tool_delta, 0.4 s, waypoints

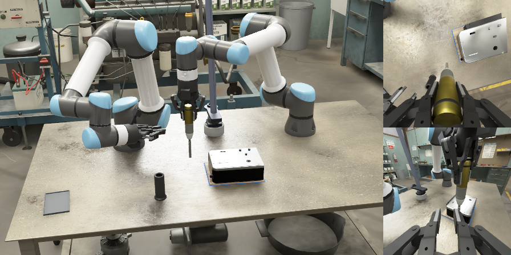R -150 793 1665, 79 19 59, 60 0 -80, 25. L -29 744 1699, 1 100 0, 98 -1 -19, 37. Camera 1045, -1 43 90, 100 3 0

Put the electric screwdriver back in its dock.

R492533516502520501533 L491474501501500493490
